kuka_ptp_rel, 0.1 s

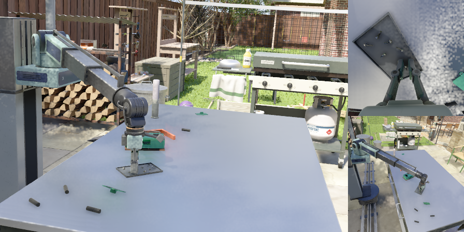R joints 44 80 247 247 0 -80 121, 726 -655 18, 2 -1 -100, 25 -97 1, 11. Torso joints 675. Base. Camera 1145 -2028 555, -20 95 -23, 98 21 5

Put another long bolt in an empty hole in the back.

PTP_REL {A1 0.00, A2 0.00, A3 0.0, A4 0.0, A5 0.00, A6 0.00, A7 -0.98}
